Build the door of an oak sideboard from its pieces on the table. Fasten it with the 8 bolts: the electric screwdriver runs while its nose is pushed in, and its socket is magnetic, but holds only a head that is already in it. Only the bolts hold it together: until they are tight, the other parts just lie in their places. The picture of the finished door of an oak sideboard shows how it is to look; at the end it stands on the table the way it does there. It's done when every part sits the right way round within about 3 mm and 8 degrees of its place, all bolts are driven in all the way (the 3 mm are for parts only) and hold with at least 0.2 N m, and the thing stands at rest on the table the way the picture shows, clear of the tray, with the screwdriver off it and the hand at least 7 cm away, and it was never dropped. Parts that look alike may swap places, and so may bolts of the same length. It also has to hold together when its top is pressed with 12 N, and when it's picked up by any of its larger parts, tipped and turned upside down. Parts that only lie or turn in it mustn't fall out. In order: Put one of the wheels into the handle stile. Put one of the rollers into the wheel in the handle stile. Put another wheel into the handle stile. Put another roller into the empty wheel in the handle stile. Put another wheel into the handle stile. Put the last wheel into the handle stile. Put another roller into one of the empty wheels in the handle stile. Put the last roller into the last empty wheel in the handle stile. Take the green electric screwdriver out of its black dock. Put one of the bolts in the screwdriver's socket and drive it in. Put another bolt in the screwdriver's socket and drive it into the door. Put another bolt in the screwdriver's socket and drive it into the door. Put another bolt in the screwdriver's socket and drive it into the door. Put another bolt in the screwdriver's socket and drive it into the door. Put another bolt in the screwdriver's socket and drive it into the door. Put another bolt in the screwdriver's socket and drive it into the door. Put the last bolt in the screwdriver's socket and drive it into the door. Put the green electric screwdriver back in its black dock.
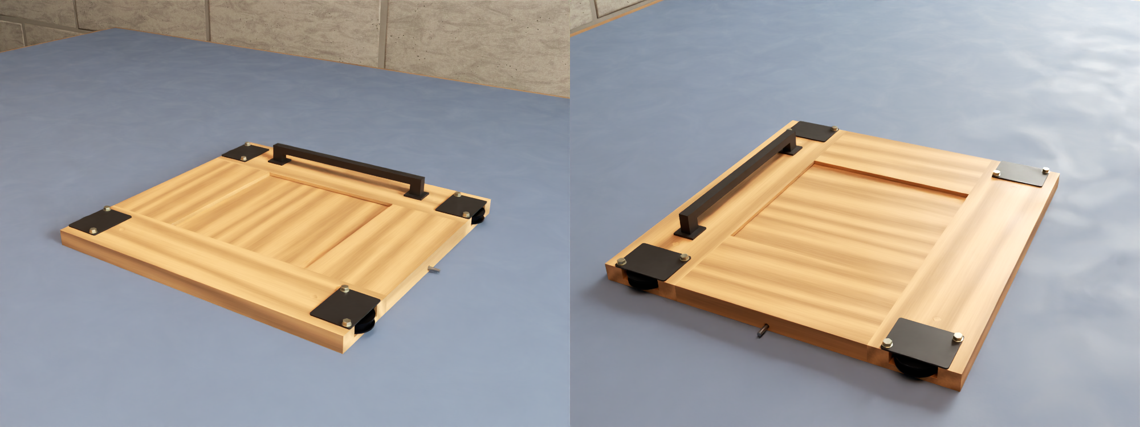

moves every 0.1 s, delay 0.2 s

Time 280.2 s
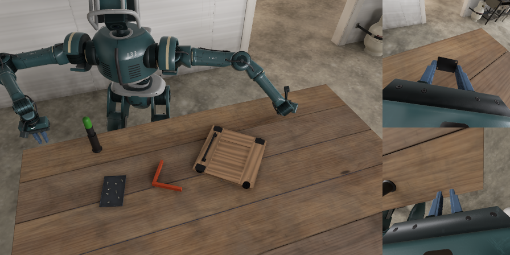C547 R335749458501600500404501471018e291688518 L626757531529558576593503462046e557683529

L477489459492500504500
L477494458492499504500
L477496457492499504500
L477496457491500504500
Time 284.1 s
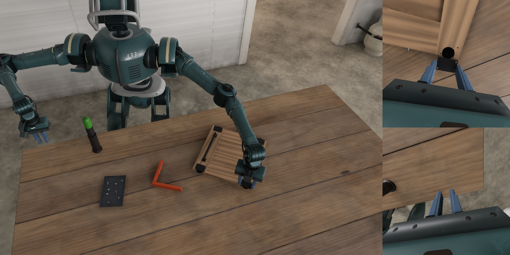C547 R335749458501600500404501471018e291688518 L559762408497600500593503462046e537698481

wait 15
L500500501
L501501503
L502503505
L503505508
L503506511
L503506511
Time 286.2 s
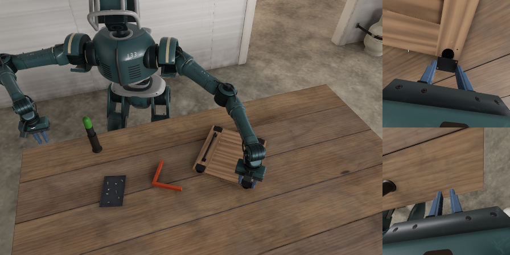C547 R335749458501600500404501471018e291688518 L559763410497600500593503462046e538699482

L503506508
L502505505
L501505502
L501504500
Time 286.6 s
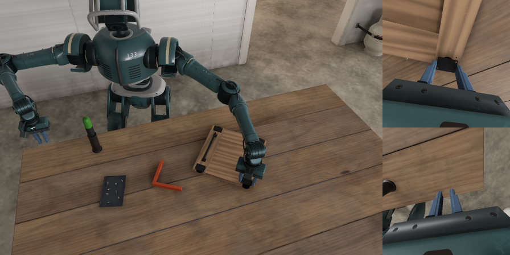C547 R335749458501600500404501471018e291688518 L561765414497600500593503462046e541700487

hold
L500501500
hold
hold
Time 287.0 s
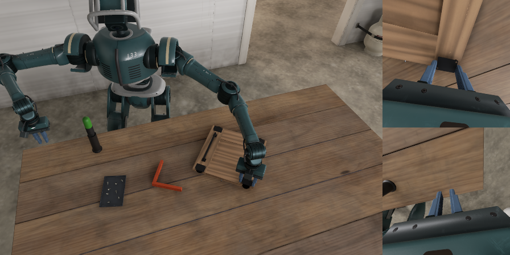C547 R335749458501600499404501471018e291688518 L561767414497600500593503462046e541700487

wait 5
L499502499
L498502498
L498502497
hold
hold
hold
